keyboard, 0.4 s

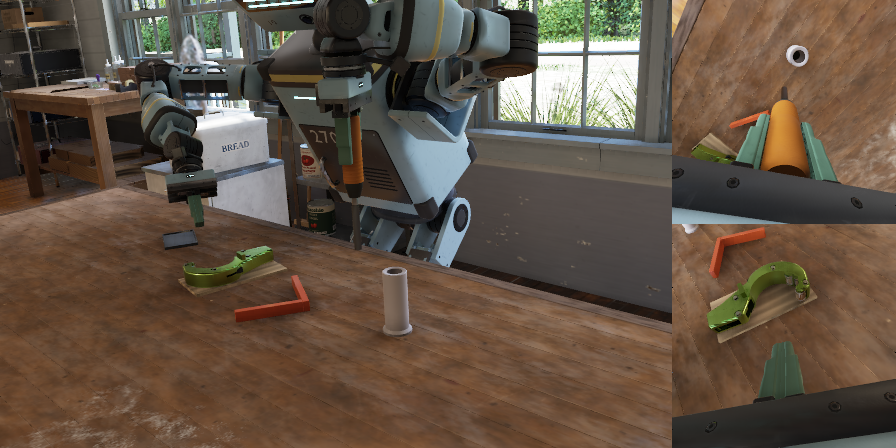R -335 417 1434, 23 65 -72, -95 0 -31, 0. L 6 214 1046, 0 100 0, -36 0 -93, 32. Base. Camera 1264, -2 30 95, 100 7 0

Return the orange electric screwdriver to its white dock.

L> d51 f12 s34 q5 x32
